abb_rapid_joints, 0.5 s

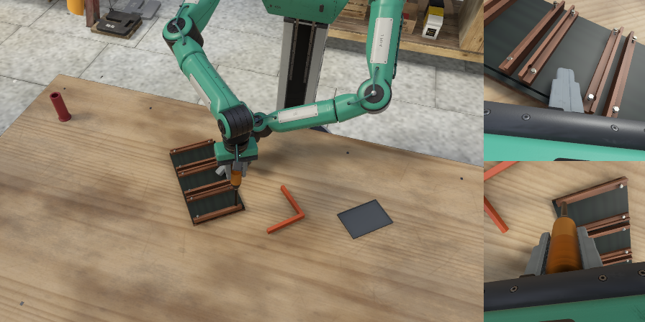R joints 72 8 -77 56 -111 88 15, 727 -36 193, 1 0 -100, 50 -86 1, 33. L joints 50 10 -98 77 -14 -42 -94, 615 -129 30, 73 -46 -51, -54 -84 0, 0. Torso joints 735. Base. Camera 1411 192 1122, -61 -19 -77, -30 95 0
T_ROB_R: MoveAbsJ [72.2,8.0,-76.6,55.6,-111.2,88.5,15.4], vmax, fine, tool0;
T_ROB_R: g_MoveTo 32.7;
T_ROB_L: MoveAbsJ [49.8,9.8,-97.7,77.4,-14.1,-41.5,-93.7], vmax, fine, tool0;
T_ROB_L: g_MoveTo 0.0;
Set_torso [735.2];
Set_base [0.0,0.0,0.0];

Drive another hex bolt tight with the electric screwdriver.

T_ROB_R: MoveAbsJ [71.7,7.9,-76.6,54.8,-111.0,87.9,14.9], vmax, fine, tool0;
T_ROB_R: g_MoveTo 23.0;
T_ROB_L: MoveAbsJ [49.8,9.4,-98.3,76.3,-12.5,-41.1,-94.2], vmax, fine, tool0;
T_ROB_L: g_MoveTo 3.1;
Set_torso [734.2];
